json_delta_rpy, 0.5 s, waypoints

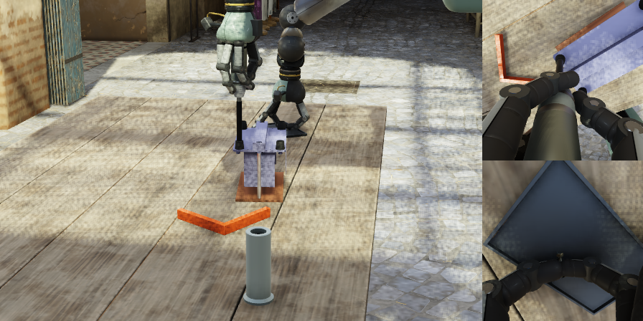R 494 -485 6, 4 -2 -100, 98 -17 4, 0, tips 0 -8 128, 23 90 139, 0 4 130, -23 97 134. L 509 93 252, -1 1 -100, -50 -87 0, 24, tips 0 16 144, 23 6 143, 0 -25 148, -23 6 142. Camera 193 1647 568, 19 -94 -29, -98 -20 -1

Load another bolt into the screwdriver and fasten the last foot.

{"right": {"position": {"x": 0.2, "y": 0.1, "z": -0.9}, "rotation": {"roll": 0.1, "pitch": 0.3, "yaw": 0.0}, "thumb": {"thumb_x": 0.0, "thumb_y": 1.9, "thumb_z": -1.0}, "index": {"index_x": 0.0, "index_y": 4.5, "index_z": -3.9}, "middle": {"middle_x": 0.0, "middle_y": -4.1, "middle_z": -2.9}, "ring": {"ring_x": 0.0, "ring_y": -2.0, "ring_z": 2.1}}, "left": {"position": {"x": 1.0, "y": 4.2, "z": -4.7}, "rotation": {"roll": 0.4, "pitch": -0.1, "yaw": 0.0}, "grip": 0.07, "thumb": {"thumb_x": 0.0, "thumb_y": -20.6, "thumb_z": -9.7}, "index": {"index_x": 0.0, "index_y": 2.6, "index_z": -1.2}, "middle": {"middle_x": 0.0, "middle_y": 21.6, "middle_z": -6.1}, "ring": {"ring_x": 0.0, "ring_y": 2.2, "ring_z": -1.2}}}
